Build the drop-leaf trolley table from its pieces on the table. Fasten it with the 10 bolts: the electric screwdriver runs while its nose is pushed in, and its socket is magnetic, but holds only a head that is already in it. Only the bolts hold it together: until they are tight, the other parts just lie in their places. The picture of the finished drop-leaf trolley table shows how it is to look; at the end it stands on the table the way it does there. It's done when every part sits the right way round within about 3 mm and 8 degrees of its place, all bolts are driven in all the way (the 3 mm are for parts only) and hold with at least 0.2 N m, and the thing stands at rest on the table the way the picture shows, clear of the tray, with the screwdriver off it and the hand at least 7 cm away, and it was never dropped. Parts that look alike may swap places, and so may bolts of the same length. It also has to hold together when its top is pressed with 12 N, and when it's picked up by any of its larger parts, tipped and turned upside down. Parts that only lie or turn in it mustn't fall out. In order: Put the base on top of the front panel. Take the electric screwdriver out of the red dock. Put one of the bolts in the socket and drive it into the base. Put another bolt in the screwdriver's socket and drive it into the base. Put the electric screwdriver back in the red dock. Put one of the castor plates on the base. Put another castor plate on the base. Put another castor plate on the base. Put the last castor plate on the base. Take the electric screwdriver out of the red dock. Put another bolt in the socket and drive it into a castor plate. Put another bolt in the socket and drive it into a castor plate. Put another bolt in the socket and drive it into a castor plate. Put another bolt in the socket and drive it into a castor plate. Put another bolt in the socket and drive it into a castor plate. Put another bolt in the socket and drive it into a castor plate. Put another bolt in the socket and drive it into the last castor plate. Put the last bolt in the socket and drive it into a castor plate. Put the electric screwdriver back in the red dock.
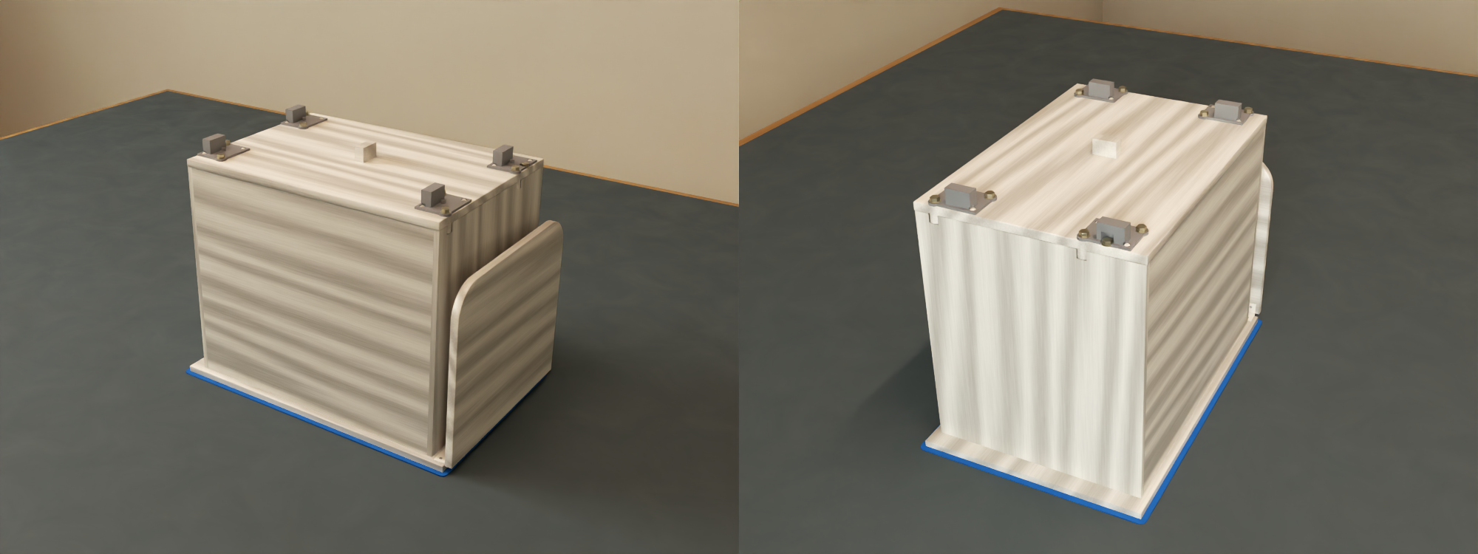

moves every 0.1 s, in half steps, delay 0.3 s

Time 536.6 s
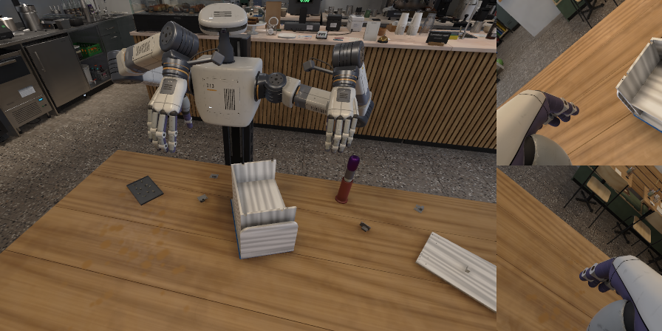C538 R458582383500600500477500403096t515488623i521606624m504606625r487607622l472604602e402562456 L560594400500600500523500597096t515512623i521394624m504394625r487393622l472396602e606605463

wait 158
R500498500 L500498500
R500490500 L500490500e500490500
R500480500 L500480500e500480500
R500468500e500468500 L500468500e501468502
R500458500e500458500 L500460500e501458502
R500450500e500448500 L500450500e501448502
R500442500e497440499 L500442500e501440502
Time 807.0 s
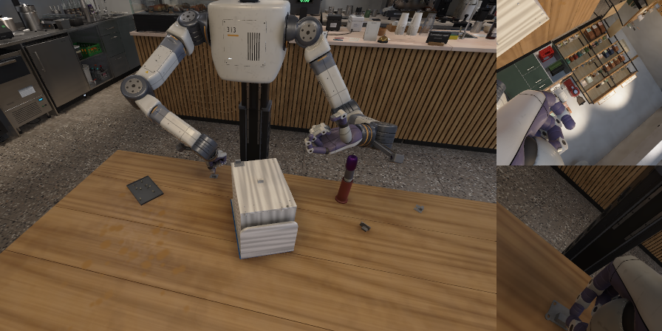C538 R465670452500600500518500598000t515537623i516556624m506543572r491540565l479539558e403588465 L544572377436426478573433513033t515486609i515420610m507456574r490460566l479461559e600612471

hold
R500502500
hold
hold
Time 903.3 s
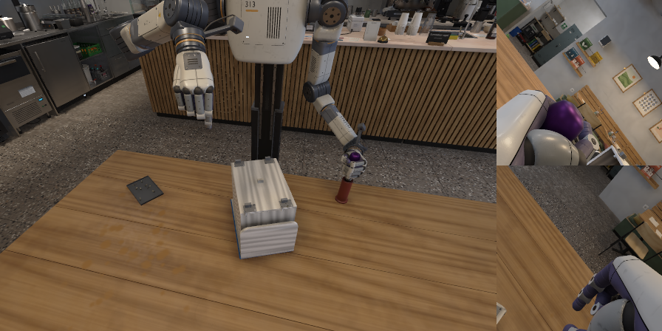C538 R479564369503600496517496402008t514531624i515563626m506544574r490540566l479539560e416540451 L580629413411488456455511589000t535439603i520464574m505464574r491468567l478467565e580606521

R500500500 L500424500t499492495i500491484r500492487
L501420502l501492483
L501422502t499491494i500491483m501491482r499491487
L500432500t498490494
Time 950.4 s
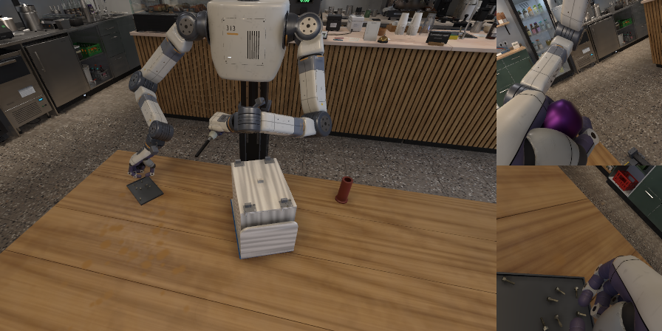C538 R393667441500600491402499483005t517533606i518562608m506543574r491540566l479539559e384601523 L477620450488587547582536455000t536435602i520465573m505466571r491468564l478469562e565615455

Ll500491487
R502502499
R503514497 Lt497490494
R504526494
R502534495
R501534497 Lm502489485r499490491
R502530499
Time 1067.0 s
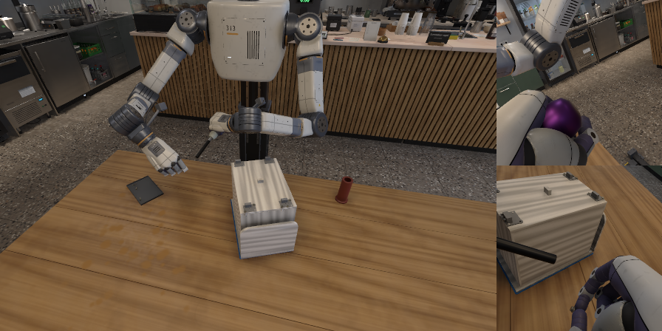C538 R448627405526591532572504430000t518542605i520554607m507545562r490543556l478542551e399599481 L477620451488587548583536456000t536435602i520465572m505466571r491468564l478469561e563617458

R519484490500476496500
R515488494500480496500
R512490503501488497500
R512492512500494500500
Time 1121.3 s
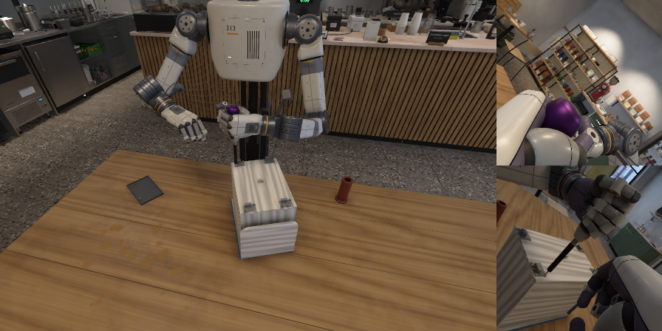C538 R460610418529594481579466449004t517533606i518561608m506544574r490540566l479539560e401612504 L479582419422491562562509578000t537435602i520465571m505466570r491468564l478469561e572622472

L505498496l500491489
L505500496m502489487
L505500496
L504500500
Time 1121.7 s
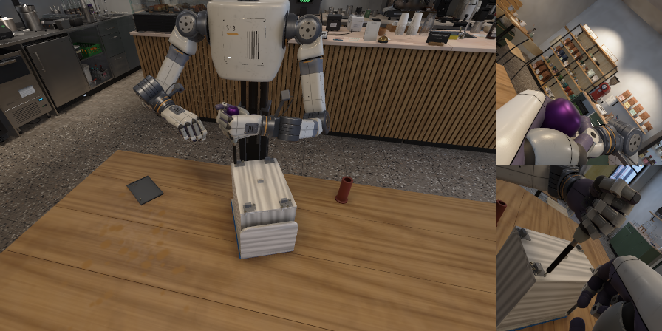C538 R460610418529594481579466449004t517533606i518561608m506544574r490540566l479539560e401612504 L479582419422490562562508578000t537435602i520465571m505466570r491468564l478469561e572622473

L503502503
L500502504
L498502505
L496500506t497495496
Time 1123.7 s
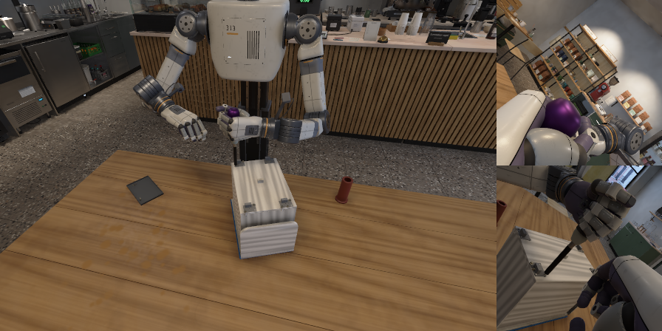C538 R460610418529594481579466449004t517533606i518561608m506544574r490540566l479539560e401612504 L479584419422490562562509578000t536435602i520465571m506466570r491468564l478469561e573622473

L500506500
L500510500t498495497
L500514500
hold
hold
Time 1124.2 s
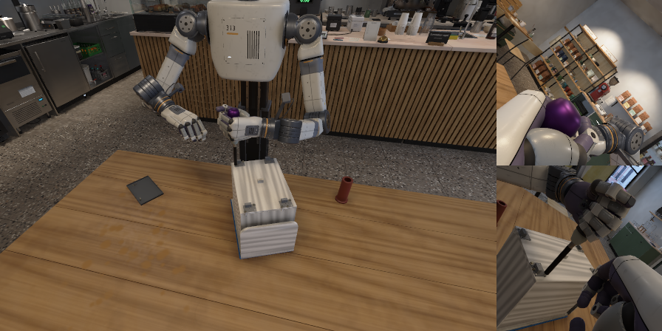C538 R460610418529594481579466449004t517533606i518561608m506544574r490540566l479539560e401612504 L479584419422490562562509578000t536435602i520465571m506466570r491468564l478469561e573622473

L499508498
L499510498
L499510498
Ll499492488
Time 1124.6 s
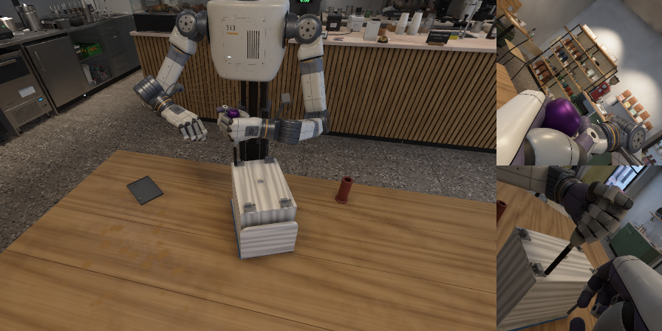C538 R460610418529594481579466449004t517533606i518561608m506544574r490540566l479539560e401612504 L479585420422491562562509578000t537435602i520465571m506466570r491468564l478469561e573622473

L499510498
hold
L499510498l500491488
Lt497495496
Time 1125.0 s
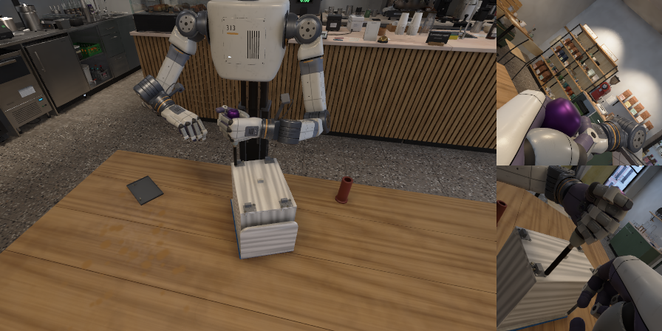C538 R460610418529594481579466449004t517533606i518561608m506544574r490540566l479539560e401612504 L479585420422491562562509578000t537435602i520465571m506466570r491468564l478469561e573622473

L499510498
hold
hold
L499510498t498496498l500491488
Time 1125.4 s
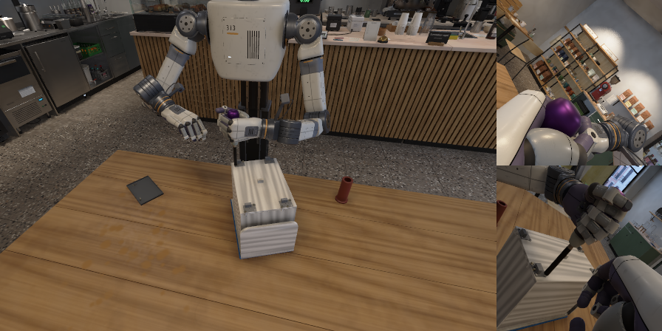C538 R460610418529594481579466449004t517533606i518561608m506544574r490540566l479539560e401612504 L479585420422491562562509578000t536435601i520465571m506466570r491468564l478469561e573622474

hold
hold
L499510498
hold
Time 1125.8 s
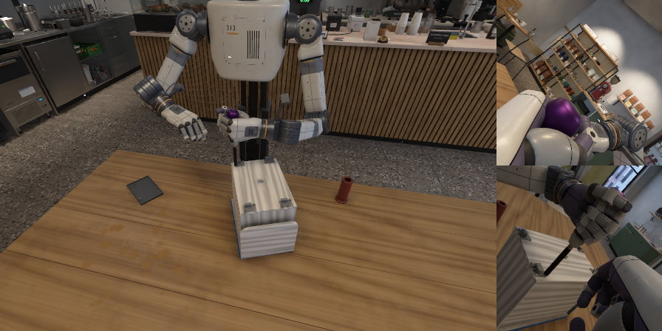C538 R460610418529594481579466449004t517533606i518561608m506544574r490540566l479539560e401612504 L479586420422491562562509578000t536434601i520465571m506466570r491468564l478469561e573622474

Lt498496498
L501510497
hold
Lt497496499
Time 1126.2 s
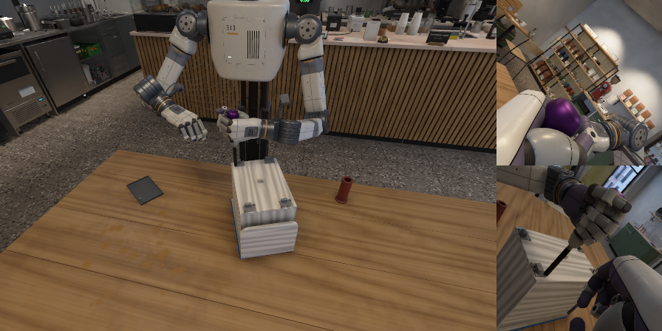C538 R460610418529594481579466449004t517533606i518561608m506544574r490540566l479539560e401612504 L479586420422492562562509578000t537434601i520465571m506466570r491468564l478469561e573622474

L499510498
L499512498
hold
Ll501491488
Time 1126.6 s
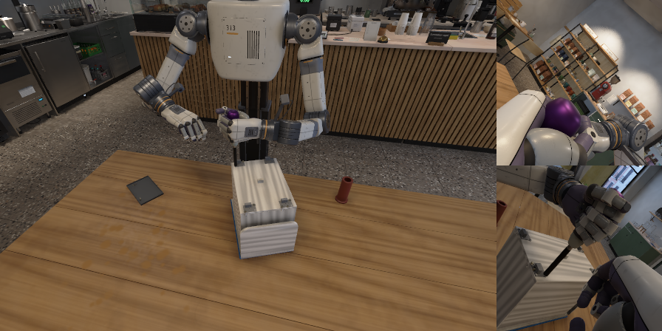C538 R460610418529594481579466449004t517533606i518561608m506544574r490540566l479539560e401612504 L479586420422492562562509578000t537435602i520465571m506465570r491468564l478469561e573622474

hold
Li501493482r499491491
Lt497495497
Ll500491488
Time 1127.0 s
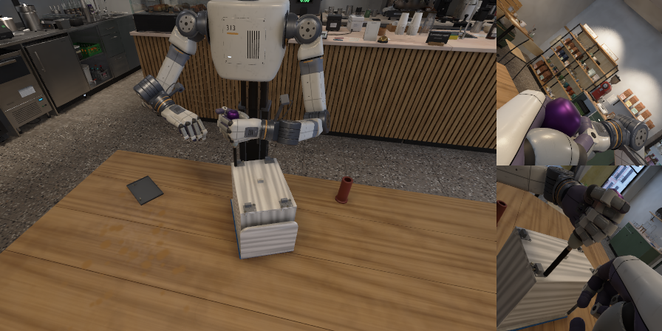C538 R460610418529594481579466449004t517533606i518561608m506544574r490540566l479539560e401612504 L479586420422492562562509578000t537435602i520465571m506465570r491468564l479469561e572622474

L501510497
hold
L501512497r499490492
hold
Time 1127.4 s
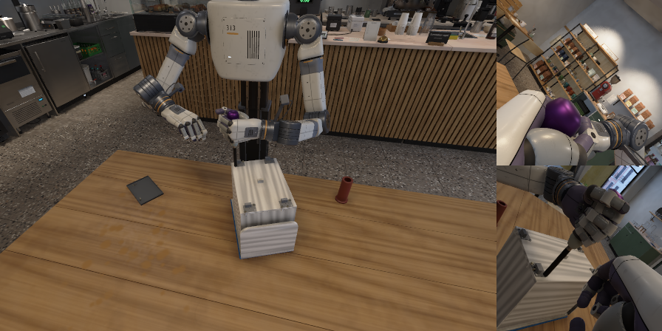C538 R460610418529594481579466449004t517533606i518561608m506544574r490540566l479539560e401612504 L479586420422492562562509578000t536435602i520465571m506465570r491468563l479469561e572622474

hold
hold
Lt498495497
Ll499489488
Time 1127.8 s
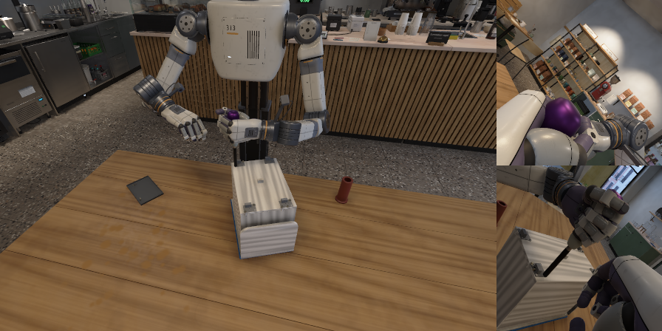C538 R460610418529594481579466449004t517533606i518561608m506544574r490540566l479539560e401612504 L479586420422492562561510578000t536435602i520464571m506465570r491468564l479469561e573623474

Lm500490486
hold
Lr498490492
hold
Li502493482
Ll498489487
Lm501490487
Lt498495496
hold
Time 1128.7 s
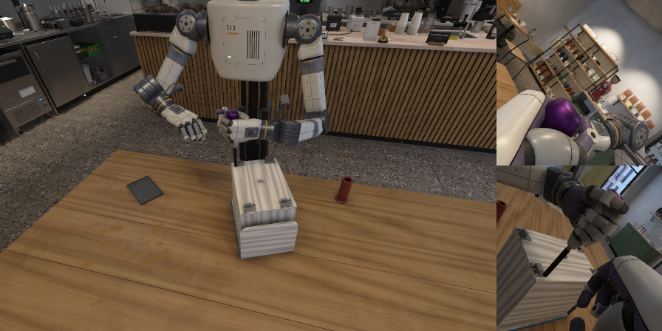C538 R460610418529594481579466449004t517533606i518561608m506544574r490540566l479539560e401612504 L479586420422492562562510578000t537434601i520465571m505465570r491468563l478469561e573622474

Ll499489487
Lm502490487
hold
hold
Lt497496498r499490492l499489487
hold
hold
Lt498496499
hold
Li501493482
hold
Ll500489487
hold
Lm501490486
Ll499489487
hold
hold
Lt497495497
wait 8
Lm500489487l499489488
hold
Lt497495497
hold
hold
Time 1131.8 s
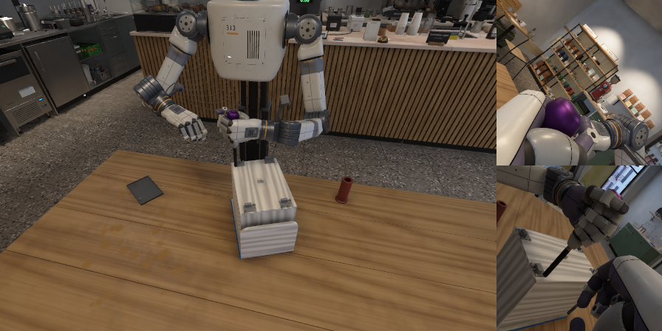C538 R460610418529594481579466449004t517533606i518561608m506544574r490540566l479539560e401612504 L479586420422492562562510578000t536435602i520465571m505465570r491468563l478469561e572622474

Lm501490487
Li502493482
hold
hold
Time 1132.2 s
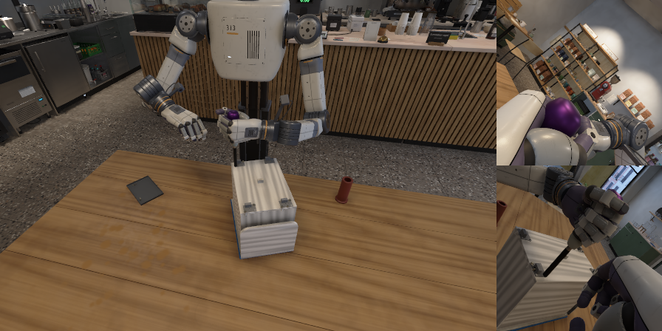C538 R460610418529594481579466449004t517533606i518561608m506544574r490540566l479539560e401612504 L479586420422492562562509578000t536435602i520465571m505465570r491468564l478469561e573622474

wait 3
R494502501t499488500i498512499 L498504496t498495497m502490487l498489487
R481502502501498502500t498481506i497523507 L498494496
R464502507502494504500t499480513i497530517 L499480498
R447502509501492506500t501477517i499519516 L501466497
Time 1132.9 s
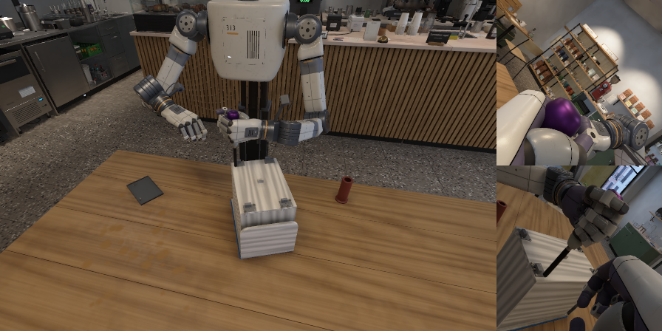C538 R460610418529594481579466449007t517531606i518563608m506544574r490540566l479539560e401612504 L479586420422492562562509578000t536435602i520465571m505465570r491468564l478469561e572622474

R434502513501490506500t500484512i500508508 L500450500497502503500l499489488
R425504517501490506500t499489505i500503502 L497452503491506499500
R417506520501488508500i500503500e466476521 L490470507482512499500
R413510520502486510500 L480494509473518498500
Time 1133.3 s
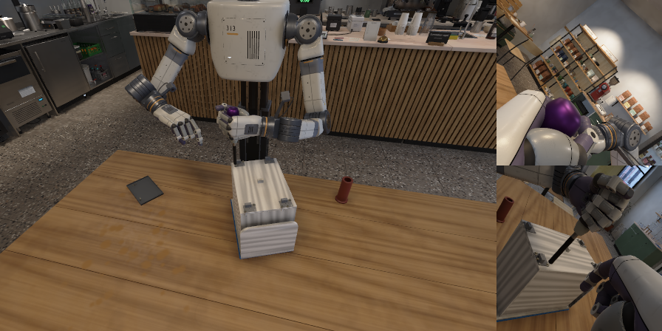C538 R451610420527595483582469453050t517503624i515591625m506544574r490540566l479539560e395609507 L479580419423490562562510578000t536435602i520465571m506465570r491468563l478469561e573622471

R410512519502486510500 L469516513467522499500
R408514520502486510500 L460526519464524498500
R409516521502484510500 L453534527464524498500l500489487
R412520522503482512500 L450540530464522498500e481486465
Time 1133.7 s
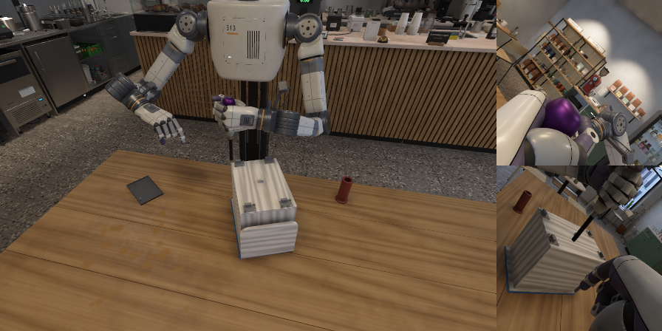C538 R433612424522597486588474460054t515500624i515594625m506544574r490540566l479539560e388604511 L476578421430502571570521568000t536435602i520465571m506465570r491468563l478469561e569619464

R415522519503484512500 L451544532466522497500e490482465
R416526518503484512500 L457544531466522497500m501490486e488482466
R416530518501482513500 L464542533465522500500e491480465
R417534520501480513500 L472542531464522498500
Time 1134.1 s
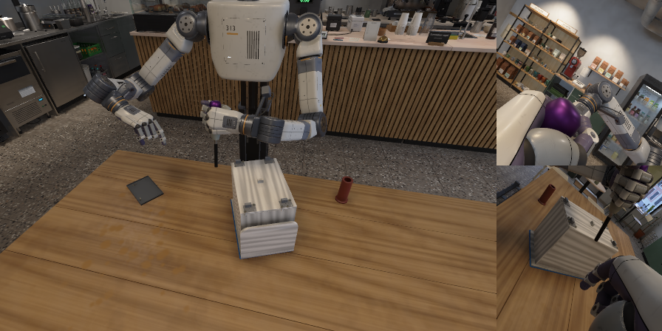C538 R415616428516598489594481470055t515499624i515594625m506544574r490540566l479539560e382598514 L466587428442520579580534549000t536435602i520465571m506465570r491468563l478469561e564617458

R419538519502480514500 L484540529464522498500
R421542519503480516500 L494536527464522498500
R423546518503480516500 L502534525464522498500
R426550516503478516500 L508532525464522498500
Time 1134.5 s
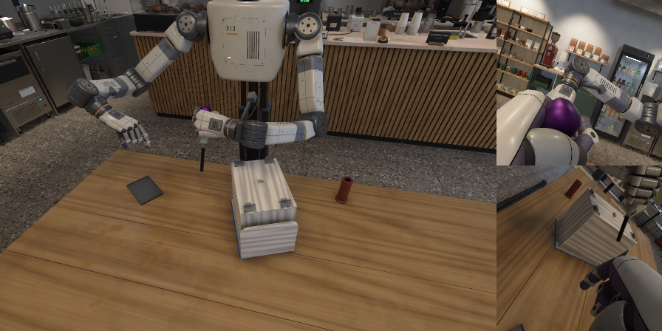C538 R398623432509599492598489483055t515499624i515594625m506544574r490540566l479539560e379594515 L461596434455539580586543527000t536435602i520465571m505465570r491468563l478469561e561614452

R431556516503476516500 L514532527464522498500l499489488
R437564516503474518500 L517532530467522499500
R445570515503474518500 L522532532467522499500
R455574513503474518500 L528534534464522498500
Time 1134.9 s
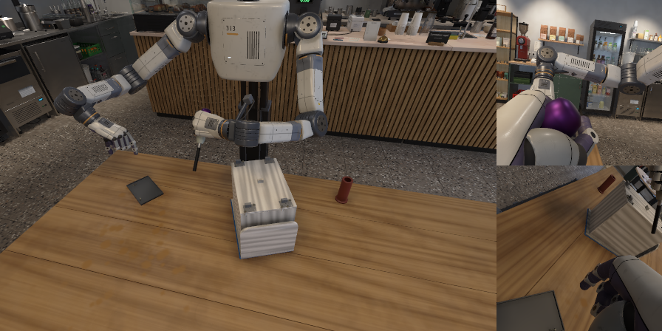C538 R383633436500600494600500498055t515499624i515594625m506544574r490540566l479539560e377591513 L462604439468558575589546503000t536435602i520465571m505465570r491468563l478469561e560612449

R465572509502474519500 L531532532464522498500i501493482
R475570507502476519500 L536532533465522500500
R484562503502480514500 L537530530469522498500
R493556503503484512500 L536526528473518498500
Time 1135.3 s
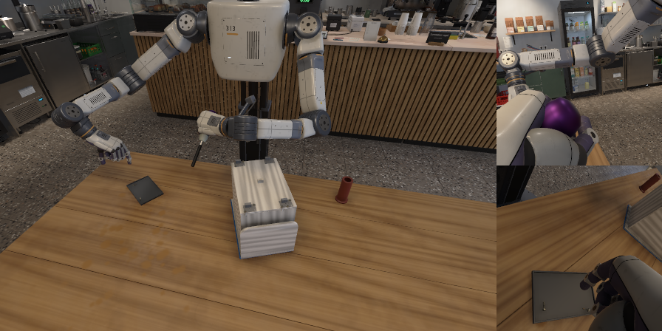C538 R372648438489599495598512516055t515499624i515594625m506544574r490540566l479539560e378591509 L468612445479575563588543479000t536435602i520465571m505465570r491468563l478469561e563611449

R496546502501488508500 L530520520480514498500
R500538500 L522514515485510500500
R500526500499498503500 L513506510489506500500
R500514500 L506502504t498496497
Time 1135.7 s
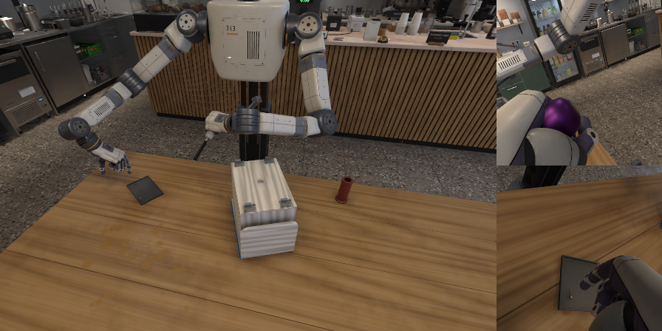C538 R370659439481598495594520528055t515499624i515594625m506544574r490540566l479539560e380593506 L475618450487585551584537461000t536435602i519465571m505465570r491468563l478469561e569611449

Li502493482
hold
hold
hold
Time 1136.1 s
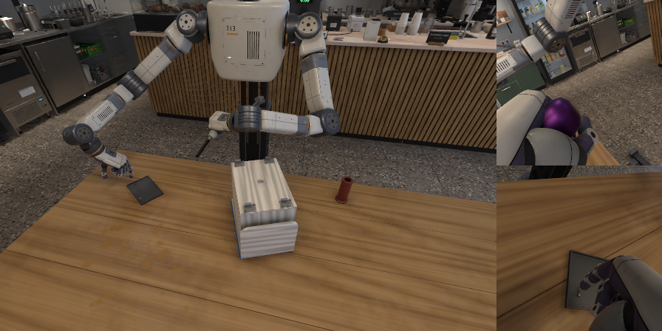C538 R370663439480598494594521529055t515499624i515594625m506544574r490540566l479539560e381594505 L477619451488587547583535457000t536434601i520465571m505465570r491468563l478469561e570611450

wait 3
R500504500 Lt498496498
R502518499
R503530497
R501530497 Lt497496499
R499526498
R500520500
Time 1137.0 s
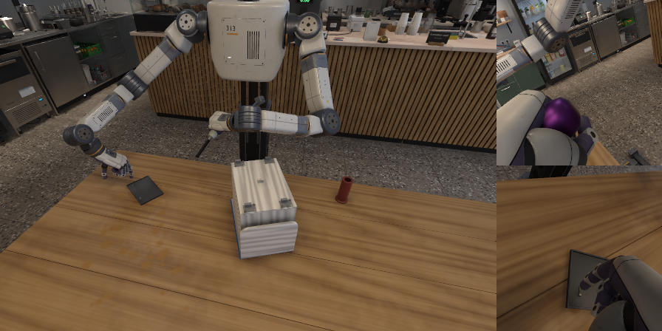C538 R370665439480598494594521529055t515499624i515594625m506544574r490540566l479539560e382595504 L477619451488587547583535457000t536435601i520465571m505465570r491468563l478469561e570611450

R502516499
R504508494
R506502489 Lr498490492
R508500483
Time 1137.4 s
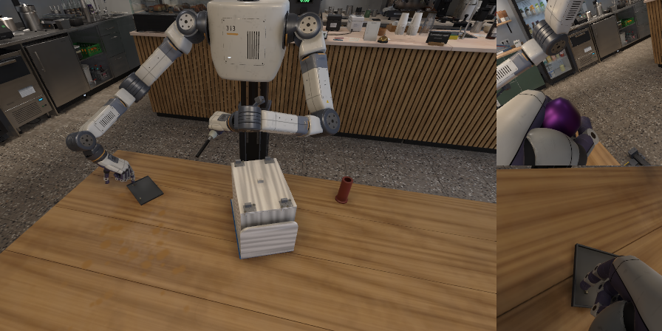C538 R370670438480598494594521529055t515499624i515594625m506544574r490540566l479539560e383596502 L477619451488587547583535457000t536435602i520465571m505465570r491468563l478469561e570611450

R510498483 Lt498495497
R507494486
R503486492
R503472497 Lm502489487
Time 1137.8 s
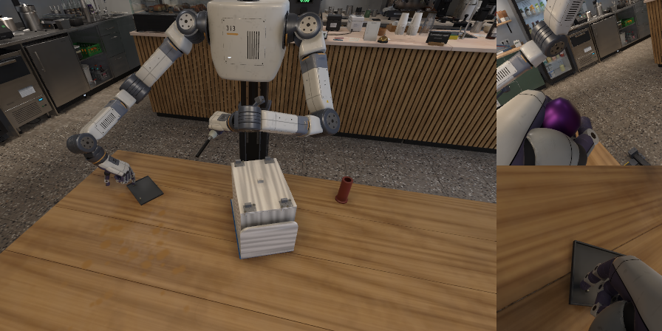C538 R371671436480598494594521529055t515499624i515594625m506544574r490540566l479539560e385597500 L477619451488587547583535457000t536435602i520465571m505465570r490468563l478469561e570611450

R501458497
R500456500 Lr499490492
R500462500
Lt498495496
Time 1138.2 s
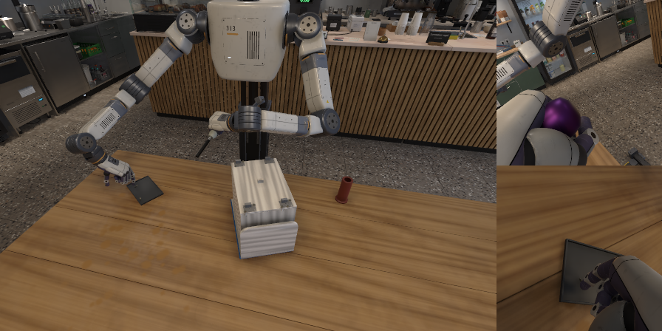C538 R372666434480598494594521529055t515499624i515594625m506544574r490540566l479539560e384595500 L477619451488587547583535457000t536435602i520465571m506465570r490468563l478469561e570611450

R498492501
hold
R500500500
Li501493482l498489487
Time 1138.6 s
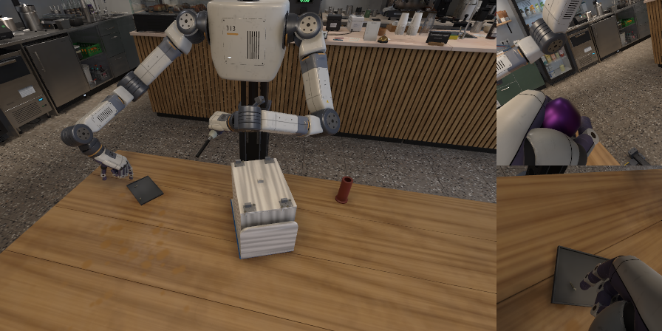C538 R372660434480598494593521529055t515499624i515594625m506544574r490540566l479539560e382594501 L477619451488587547583535457000t536435602i520465571m506465570r491468563l478469561e570611450

hold
Lm501490486
Lt497496498l499489487
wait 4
R500500500499504498500t500506498i500491494
R501500502499510498500t500511491i500487487 Ll500489487
R503500501497516499500t500512485i501486483 Li502493482
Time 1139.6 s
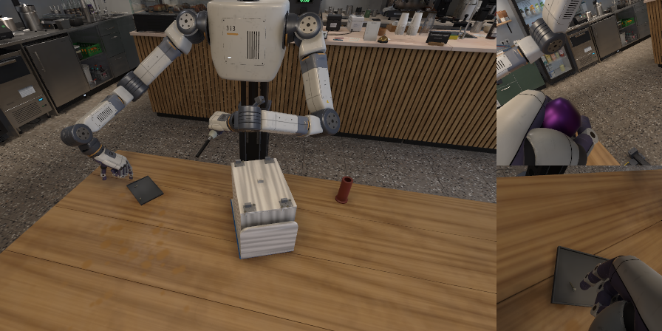C538 R372660434480598494594521529055t515499624i515594625m506544574r490540566l479539560e382594501 L477619451488587547583535457000t536434601i519465571m505465570r491468563l478469561e570611450

R503502501497524499500t500510485i501490488
R503502503495532498500t501511490i501490495 Lr499490492
R505502502495538498500t501512495i501490499
R505502502495540498500i501488500
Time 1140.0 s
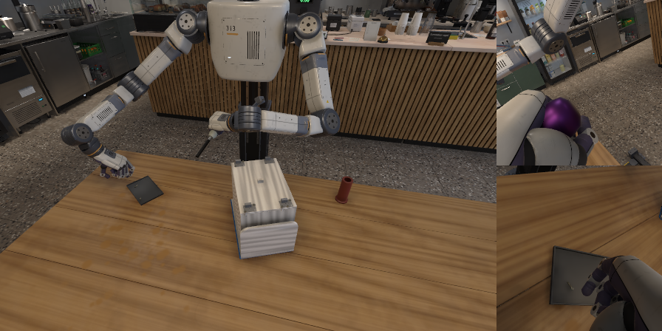C538 R372661434480598495596520518032t516513611i516577609m506544574r490540566l479539560e382595503 L477619451488587547583535457000t536434601i520465571m505465570r491468563l478469561e570611450

R505502502495540498500t501510499i501489500
R503502503495542498500i501495500
R505502502495542498500i501496499
R505502502494540496500t500504500i500499499 Lt498495498l499489488
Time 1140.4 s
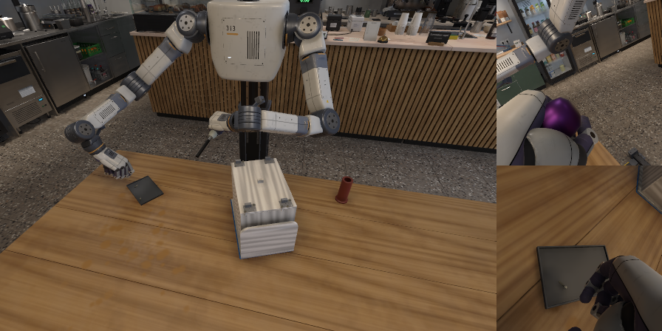C538 R373661435481598497598519491013t517525606i518564608m506544574r490540566l479539560e382597510 L477619451488587547583535457000t536434601i520465571m505465570r491468563l478469561e570611450

R506504504492540497500t500499499i501493498m500500499r500500499l500500499
R505504502493540499500t501507496i502488494m500500497r500500497l500500498
R505504502495542498500t502514492i504483490l500500497
R505502502495542498500t501513494i502490494m500500497r500500497l501500497
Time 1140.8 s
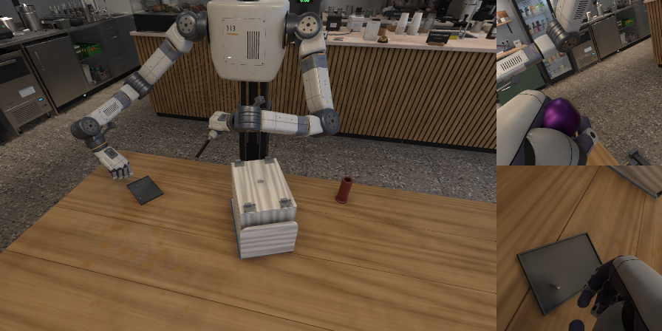C538 R375662435482598499591516463005t517531606i518560607m507544574r490540565l479539560e382599518 L477619451488587547583535457000t536435602i520465571m505465570r491468563l478469561e570611450

R506502504495540498500t500497503i498510505m500500502r500500502l500500502
R506502504495540498500i498510505r500500502l500500502
R505504502495540498500m500500503l500500503
R503504503492542497500r500500502
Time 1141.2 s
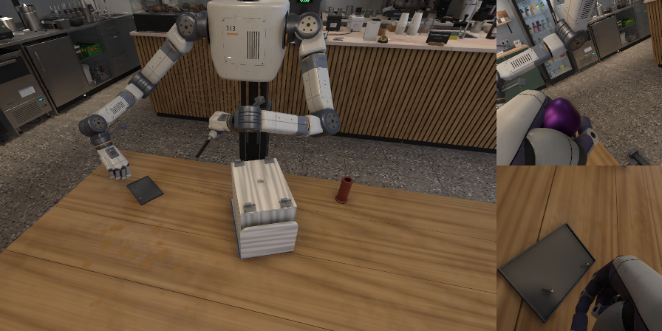C538 R376662435483599500577513438000t518539603i520551603m507544571r490540563l479539557e384601525 L477619451488587547583535457000t536435602i520465571m505465570r491468563l478469561e570611450

R503504503493542499500
R504502505495540498500
R505502502495540498500
R505502502495540498500
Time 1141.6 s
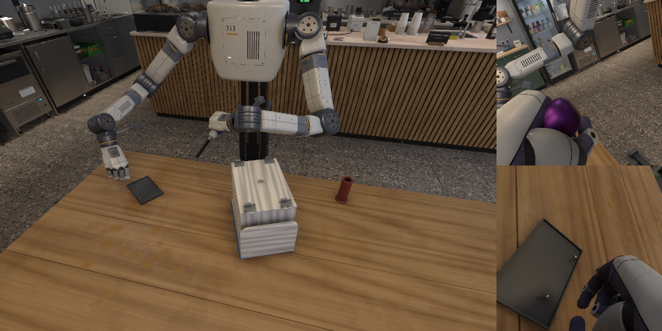C538 R377663436485599500556509418003t518534606i518560608m507544574r491540566l479539560e387603532 L477619451488587547583535457000t536435602i520465571m505465570r491468563l478469561e570611450

R505502502495542498500
R505502502495542498500
R506504504495542498500
R506504504493540499500
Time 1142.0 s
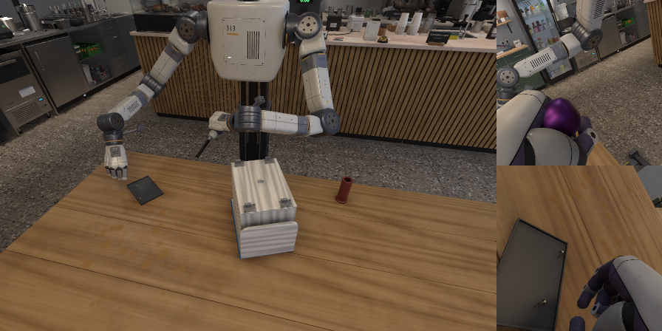C538 R377663436487599501531505405003t518534606i518560608m507544574r491540566l479539560e391606537 L477619451488587547583535457000t536435602i520465571m505465570r491468563l478469561e570611450

R506504504495540498500 Lm501489487
R505502502495542498500e559536505
R505502502495542498500
R505504502495540498500
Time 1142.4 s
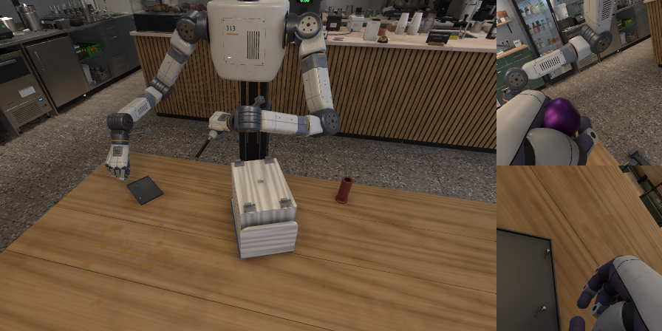C538 R379664437489599500503501400003t518534606i518560608m507544574r491540566l479539560e399612541 L477619451488587547583535457000t536435602i520465571m505465570r491468563l478469561e570611450

R505504502495540498500
R505502502496540500500 L500498500
R505502502496542500500
R505502502495542498500
